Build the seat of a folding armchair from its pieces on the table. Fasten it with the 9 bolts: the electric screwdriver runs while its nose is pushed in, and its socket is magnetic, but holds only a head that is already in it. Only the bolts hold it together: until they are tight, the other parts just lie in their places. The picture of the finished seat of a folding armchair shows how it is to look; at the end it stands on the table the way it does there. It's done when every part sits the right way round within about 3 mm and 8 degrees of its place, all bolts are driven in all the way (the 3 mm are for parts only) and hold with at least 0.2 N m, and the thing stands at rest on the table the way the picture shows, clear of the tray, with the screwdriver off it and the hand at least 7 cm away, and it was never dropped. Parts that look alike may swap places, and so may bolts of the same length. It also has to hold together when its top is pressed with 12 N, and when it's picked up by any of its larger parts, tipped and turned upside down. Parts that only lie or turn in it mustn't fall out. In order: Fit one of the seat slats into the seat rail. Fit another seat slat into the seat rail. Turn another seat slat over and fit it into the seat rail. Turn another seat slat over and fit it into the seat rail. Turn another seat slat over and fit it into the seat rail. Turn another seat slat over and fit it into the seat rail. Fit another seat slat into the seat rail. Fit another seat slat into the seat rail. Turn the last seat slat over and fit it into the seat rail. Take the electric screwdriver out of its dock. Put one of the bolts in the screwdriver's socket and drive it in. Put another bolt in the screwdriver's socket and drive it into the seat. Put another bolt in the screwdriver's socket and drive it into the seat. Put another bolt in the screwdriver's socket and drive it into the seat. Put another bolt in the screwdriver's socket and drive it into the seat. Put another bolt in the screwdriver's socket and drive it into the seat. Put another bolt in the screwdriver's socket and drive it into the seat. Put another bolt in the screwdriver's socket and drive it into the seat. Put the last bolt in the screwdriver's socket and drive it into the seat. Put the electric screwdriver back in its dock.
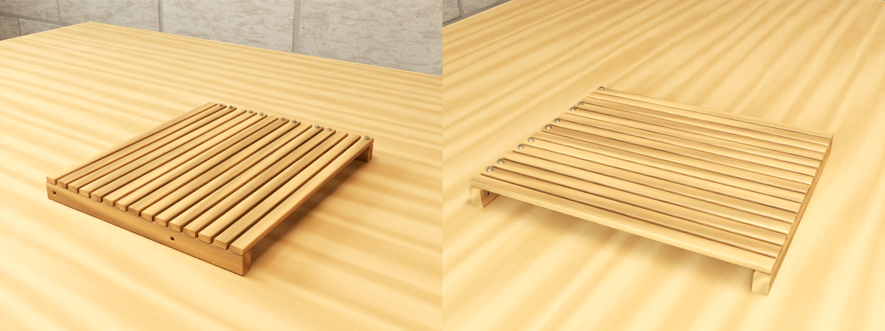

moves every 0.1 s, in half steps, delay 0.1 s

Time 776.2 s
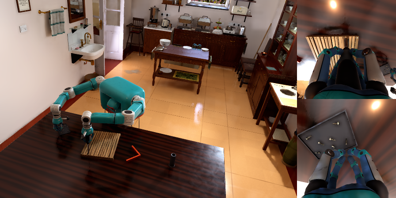C529 R328814651501600499443500418012t500488623i512500623m500513623r487500623e334762723 L408783584498600504423501436023t500519622i519500622m500483622r483500622e481732593

L501498501t501477486i466507475m507522486r524508485
L501500501t501477486i466507475m507522486r524508485
L501500501t501477487i466507475m507522487r524508485
L501498501t501477487i466507475m507522487r524508485
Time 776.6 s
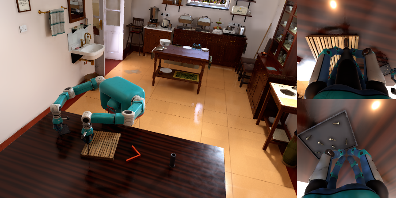C529 R328814651501600499443500418012t500488623i512500623m500513623r487500623e334762723 L408783584498600504423501436023t500519622i519500622m500484622r483500622e481732593

L500498503t501477486i466507475m507522486r524508485
Lt501477486i466507475m507522486r524508485
Lt501477486i466507475m507522486r524508485
Lt501477486i466507475m507522486r524508485
Lt501477487i466507475m507522487r524508485
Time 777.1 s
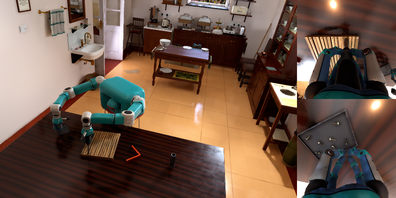C529 R328814650501600499443500418012t500488623i512500623m500513623r487500623e334762723 L408784584498600503423501436023t500519622i519500622m500484622r483500622e481732593

L501494501t501477487i466507475m507522487r524508485
Lt501477486i466507475m507522486r524508485
Lt501477486i466507475m507522486r524508485
L501496501t501477486i466507475m507522486r524508485
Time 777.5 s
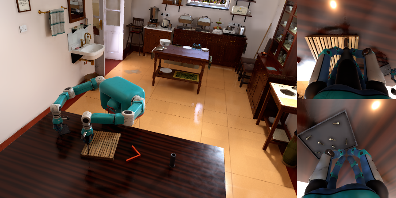C529 R328814651501600499443500418012t500488623i512500623m500513623r487500623e334762723 L408784584498600503423501436023t500519622i519500622m500484622r483500622e481732593

L500498503t501477486i466507475m507522486r524508485
L499500501t501477486i466507475m507522486r524508485
L496498501t501477487i466507475m507522487r524508485
L497498503t501477486i466507475m507522487r524508485
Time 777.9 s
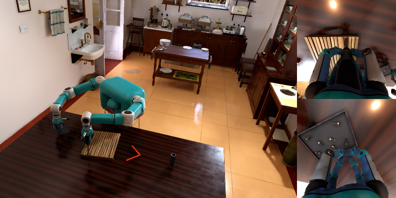C529 R328814651501600499443500418012t500488623i512500623m500513623r487500623e334762723 L407784584498600503423501436023t500519622i519500622m500483622r483500622e480733593

Lt501477486i466507475m507522487r524508485
L501498501t501477486i466507475m507522486r524508485
L501500501t501477487i466507475m507522487r524508485
L501502501t501477486i466507475m507522487r524508485
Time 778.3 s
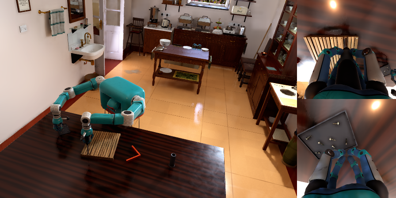C529 R328814651501600499443500418012t500488623i512500623m500513623r487500623e334762723 L407785584498600503423501436023t500519622i519500622m500484622r483500622e480733593

Lt501477487i466507475m507522487r524508485
Lt501477487i466507475m507522487r524508485
Lt501477487i466507475m507522487r524508485
Lt501477487i466507475m507522487r524508485
Lt501477486i466507475m507522487r524508485
Lt501477486i466507475m507522487r524508485
Lt501477486i466507475m507522487r524508485
Lt501477487i466507475m507522487r524508485
Lt501477487i466507475m507522487r524508485
Lt501477487i466507475m507522487r524508485
Lt501477487i466507475m507522487r524508485
Lt501477487i466507475m507522487r524508485
Lt501477487i466507475m507522487r524508486
Lt501477487i466507475m507522487r524508486
Lt501477487i466507475m507522487r524508486
Lt501477487i466507475m507522487r524508485
Lt501477486i466507475m507522487r524508485
Lt501477486i466507475m507522487r524508485
Lt501477487i466507475m507522487r524508485
Lt501477487i466507475m507522487r524508485
Lt501477487i466507475m507522487r524508485
Lt501477486i466507475m507522487r524508485
Lt501477486i466507475m507522487r524508485
Lt501477486i466507475m507522487r524508485
Lt501477487i466507475m508522487r524508485
Lt501477487i466507475m508522487r524508485
Lt501477486i466507475m508522487r524508485
Lt501477486i466507475m508522487r524508485
Lt501477486i466507475m508522487r524508485
Lt501477487i466507475m508522487r524508485
Lt501477487i466507475m508522487r524509485
Lt501477486i466507475m508522487r524509485
Lt501477486i466507475m508522487r523509485
Lt501477486i466507475m508522487r523509485
Lt501477486i466507475m508522487r523509485
Lt501477487i466507475m508522487r523509486
Lt501478487i466507475m508522487r523509486
Lt501477487i466507475m508522487r523509486
Lt501477486i466507475m508521487r523509485
Lt501477486i466507475m508521487r523509485
Lt501477487i466507475m508521487r523509486
Lt501477487i466507475m508522487r523509486
Lt501477487i466507475m508521487r523509486
Lt501477486i466507475m508521487r523509485
Lt501477486i466507475m508521487r523509485
Lt501477486i466507475m508521487r523509485
Lt501477487i466507475m508521487r523509486
Lt501477487i466507475m508521487r523509486
Lt501477487i466507475m508521487r523509486
Lt501477486i466507475m508521487r523509486
Lt501477486i466507475m508521487r523509486
Lt501477486i466507475m508521487r523509486
Lt501477486i466507475m508521487r523509486
Lt501477486i466507475m508521487r523509486
Lt501477487i466507475m508521487r523509486
Lt501477487i466507475m508521487r523509486
Lt501477486i466507475m508521487r523509486
Lt501477486i466507475m508521487r523509486
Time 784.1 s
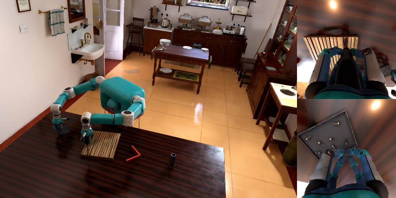C529 R328814651501600499443500418012t500488623i512500623m500513623r487500623e334762723 L407785584498600503423500436023t500519622i519500622m500483622r483500622e480733593

Lt501477486i466507475m508521487r523509486
Lt501477487i466507475m508521488r523509486
Lt501477487i466507475m508521488r523509486
Lt501477486i466507475m508521487r523509486
Lt501477486i466507475m508521487r523509486
Lt501477486i466507475m508521487r523509486
L501502501t501477487i466507475m508521488r523509486
L501504501t501477487i466507475m508521488r523509486
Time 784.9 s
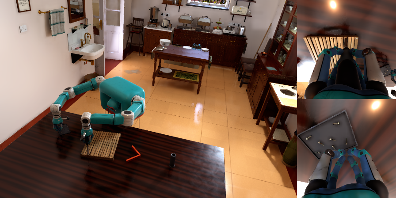C529 R328814651501600499443500418012t500488623i512500623m500513623r487500623e334762723 L407785584498600503423500436023t500519622i519500622m500483622r483500622e480733593

L501506501t501477486i466507475m508521487r523509486
L501508501t501477486i466507475m508521487r523509486
L501508501t501477486i466507475m508521487r523509486
L500508503t501477486i466507475m508521487r523509486
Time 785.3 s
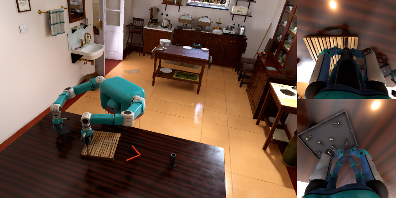C529 R328814651501600499443500418012t500488623i512500623m500513623r487500623e334762723 L407786584498600503423500436023t500519622i519500622m500483622r483500622e480733593

Lt501478487i466507475m508521488r523509486
L501508501t501477487i466507475m508521488r523509486
L503508500t501477486i466507475m508521488r523509486
L503510500t501477486i466507475m508521487r523509486
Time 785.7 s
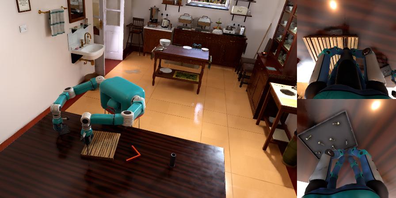C529 R328814651501600499443500418012t500488623i512500623m500513623r487500623e334762723 L407786584498600503423500436023t500519622i519500622m500483622r483500622e479733593

Lt501478487i466507475m508521488r523509486
L503508503t501478487i466507475m508521488r523509486
L503510503t501477486i466507475m508521488r523509486
L500510503t501477487i466507475m508521488r523509486
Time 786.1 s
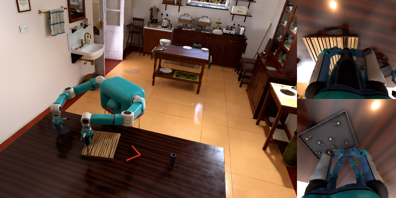C529 R328814651501600499443500418012t500488623i512500623m500513623r487500623e334762723 L407786584498600503423500436023t500519622i519500622m500483622r483500622e480734593

Lt501478487i466507475m508521488r523509486
Lt501477486i466507475m508521488r523509486
L500510500t501477486i466507475m508521488r523509486
L501510501t501477486i466507475m508521488r523509486
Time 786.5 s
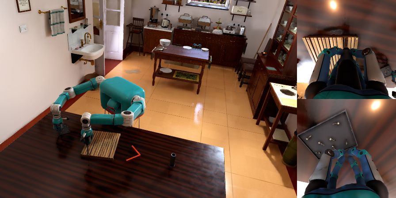C529 R328814651501600499443500418012t500488623i512500623m500513623r487500623e334762723 L407786584498600503424500436023t500519622i519500622m500483622r483500622e479734593

Lt501477486i466507475m508521488r523509486
Lt501478487i466507475m508521488r523509486
Lt501478487i466507475m508521488r523509486
Lt501477486i466507475m508521488r523509486
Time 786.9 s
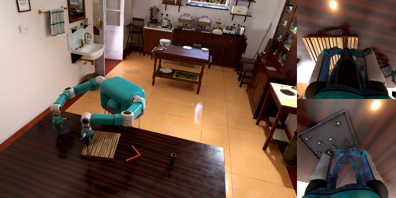C529 R328814651501600499443500418012t500488623i512500623m500513623r487500623e334762723 L406787584498600503424500436023t500519622i519500622m500483622r483500622e479734593

Lt501477486i466507475m508521488r523509486
L503508500t501477487i466507475m508521488r523509486e502532496
Re500498500 Lt501478487i466507475m508521488r523509486
Lt501478487i466507475m508521488r523509486
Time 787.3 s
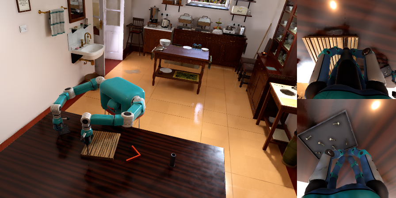C529 R328815651501600499443500418012t500488623i512500623m500513623r487500623e334763723 L407787584498600503424500436022t500519622i519500622m500483622r483500622e479736592

L504508504500500503500i468500479m500529480r530500479
L508512509497500506500
L510512510494500505500
L508512509494500505500
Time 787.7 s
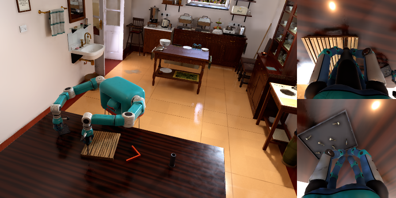C529 R328814651501600499443500418012t500488623i512500623m500513623r487500623e334762723 L407787585495600501424497436022t500519622i519500622m500484622r484500622e481736592

L507512504i467500478
L504514502500500503500
hold
hold
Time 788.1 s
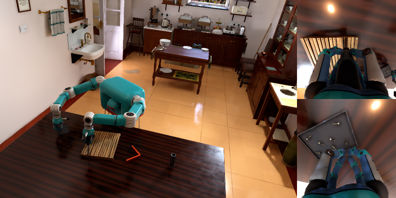C529 R328814651501600499443500418012t500488623i512500623m500513623r487500623e334762723 L408787586492600498424493436022t500519622i519500622m500484621r484500622e484735591

hold
Lr529500480
hold
hold
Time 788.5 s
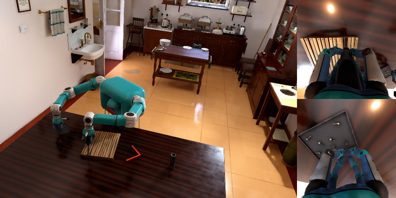C529 R328814651501600499443500418012t500488623i512500623m500513623r487500623e334762723 L408787586493600498424493436022t500519622i519500622m500484621r484500622e484736591

hold
L501514501
hold
hold
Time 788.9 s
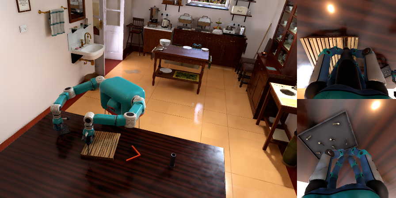C529 R328814651501600499443500418012t500488623i512500623m500513623r487500623e334762723 L408787586493600498424493436022t500519622i519500622m500484621r484500622e484736591

hold
hold
hold
hold
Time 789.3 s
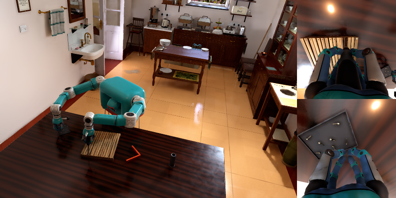C529 R328814651501600499443500418012t500488623i512500623m500513623r487500623e334762723 L408787586493600498424493436022t500519622i519500622m500484621r484500622e484736591

hold
hold
hold
L500514500
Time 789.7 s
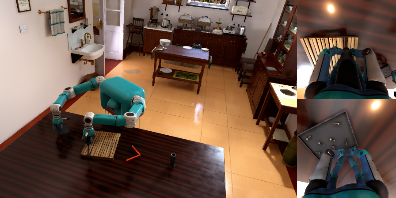C529 R328814651501600499443500418012t500488623i512500623m500513623r487500623e334762723 L408788586493600498424493436022t500519622i519500622m500484621r484500622e484736591

hold
Lt500477486m501528481
L503512503r529501480
Li467501478m501528481r529501480
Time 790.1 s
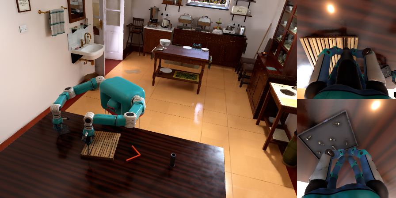C529 R328814651501600499443500418012t500488623i512500623m500513623r487500623e334762723 L408788586492600498424493435022t500519622i519500622m500484621r484500622e484736591

L503514500i467501478m501528481r529501480
Li467501478m501528481r529501480
Li467501478m501528481r529501480
Li467501477m501528480r529501480
Li467501477m501528480r529501480
Li467501478m501528481r529501480
Li467501477m501528481r529501480e497550497
Re500500500 Li467501477m501528481r529501480
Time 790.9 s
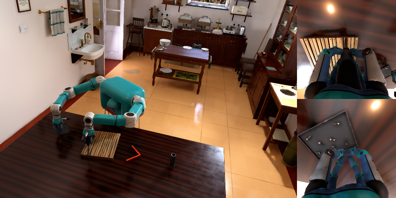C529 R328814651501600499443500418012t500488623i512500623m500513623r487500623e334762723 L408788586492600498424493436022t500519622i519500622m500484621r484500622e484736591

Li467501477m501528481r529501480
L501514501t500482490i472501484m501522487r523501486
Lt500486494i479500490m500517491r518500491
L503512500t500489496i483500493m500513494r513500494
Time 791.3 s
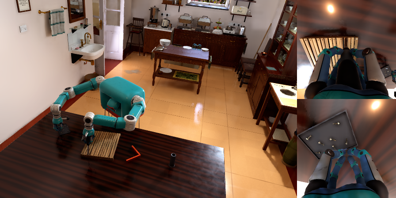C529 R328814651501600499443500418012t500488623i512500623m500513623r487500623e334762723 L408788586492600498424493436023t500520622i519500622m500484621r484500622e484742591

Lt500491496i486500494m500510495r511500495
L501514499499500499500t500492497i488500495m500508497r508500496
Lt500494497i490500496m500506497r507500497
L501514499497500500500t500495498i491500497m500506498r506500498
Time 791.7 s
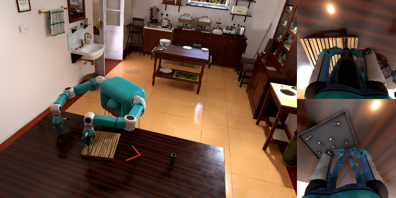C529 R328814651501600499443500418012t500488623i512500623m500513623r487500623e334762723 L408788586492600497424492436024t500520623i520500623m500483622r483500622e484742591

R500498500 L502514496497500500500i492500497m500505498r505500498
Lt500496498m500504498
L502512496499500499500t500496499i493500498r505500498
Li494500498m500504499r505500498
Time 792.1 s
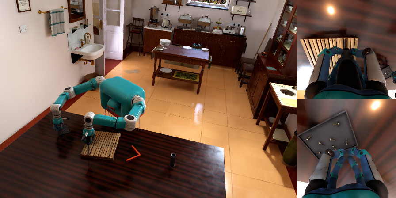C529 R328814651501600499443500418012t500488623i512500623m500513623r487500623e334762723 L408788586492600496424492436025t500520623i520500623m500482622r482500622e484742591

hold
Lt500497499r504500499
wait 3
Lm499504499
Lt500494498i491499497m499508497r509499497
Lt500487494i480499490m499519490r520499490
Lt500479488i470499481m499529481r529499481
Lt500477486i467499478m499531478r532499478
Li468499478m499531478r531499478
L501504499i468499478m499530479r531499478
L501496499i468499478m499530479r531499478
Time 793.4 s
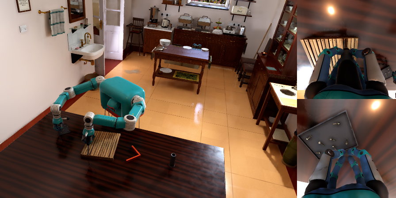C529 R328814651501600499443500418012t500488623i512500623m500513623r487500623e334762723 L408788585493600496423492436023t500519622i519500622m500483622r483500622e484742591

Li468499478m499530479r531499478
Li468499478m499530479r531499478
Li468499478m499530479r531499478
Li468499479m499530479r531499478
Li468499479m499530479r531499478
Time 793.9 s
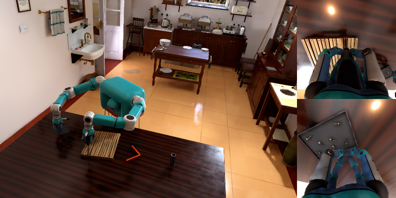C529 R328814651501600499443500418012t500488623i512500623m500513623r487500623e334762723 L408787585493600496423492436023t500519622i519500622m500483622r483500622e484741591

Li468499479m499530479r531499478
Li468499479m499530479r531499478
Li468499479m499530479r531499478
Li468499479m499530479r531499478
Li468499479m499530479r531499478
Li468499479m499530479r531499478
Li468499479m498530479r531499478
Li468499479m498530479r531499478
Li468498479m498530479r531499478
Li468498479m498530479r531498478
Li468498479m498530479r531498478
Li468498479m498530479r531498478
Li468498479m498530479r531498478
Li468498479m498530479r531498478
Li468498479m498530479r531498478
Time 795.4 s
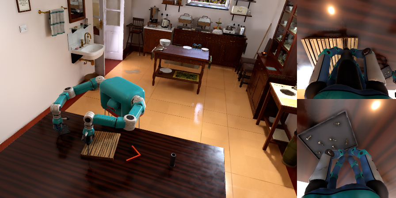C529 R328814651501600499443500418012t500488623i512500623m500513623r487500623e334762723 L408787585493600496423492436023t500519622i519500622m500483622r483500622e484741591

Li468498479m498530479r531498478
Li468498479m498530479r531498478
Li468498479m498530479r531498478
Li468498479m498530479r531498478
Li468498479m498530479r531498478
Li468498479m498530479r531498478
Li468498479m498530479r531498478
Li468498479m498530479r531498478
Li468498479m498530479r531498478
Li468498479m498530479r531498478
Li468498479m498530479r531498478
Li468498479m497530479r531498478
Li468498479m497530479r531498478
Li468498479m497530479r531498478
Li468498479m497530479r531498478
Li468498479m497530478r531498477
Li468498479m497530478r531498477
Li468498479m497530478r531498477
Li468498479m497530478r531498477
Li468498479m497531478r531498477
Li468497479m497531478r531498477
Lt499478487i468497479m497531478r531498477
Li468497479m497531478r531498477
Li468497479m497531478r531498477
Li468497479m497531478r532498477
Lt499478487i468497479m497531478r532498477
Lt499478487i468497479m497531478r532497477
Lt499478487i469497479m497531478r532497477
Lt499478487i469497479m497531478r532497477
Lt499478487i469497479m497531478r532497477
Lt499478487i469497479m497531478r532497477
Lt499478487i469497479m497531478r532497477
Lt499478487i469497479m497531478r532497477
Li469497480m497531478r532497477
Li469497480m497531478r532497477
Li469497480m497531478r532497477
Li469497480m497531478r532497477
Li469497480m497531478r532497477
Li469497480m497531478r532497477
Li469497480m497531478r532497477
